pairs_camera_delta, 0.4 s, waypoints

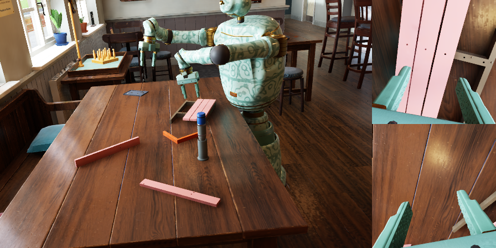R -217 -341 1890, -12 95 28, 83 -6 55, 62. L 31 -154 1790, 22 92 32, -93 9 37, 62. Base. Camera 683, -6 -92 -39

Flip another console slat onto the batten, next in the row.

R: position x=+0 y=+0 z=-1 rotation rx=+0.1 ry=+0.0 rz=+0.0 | L: position x=+0 y=+0 z=-1 rotation rx=+0.0 ry=+0.0 rz=-0.1 | base forward=+31 left=+70 turn_left=-3.3
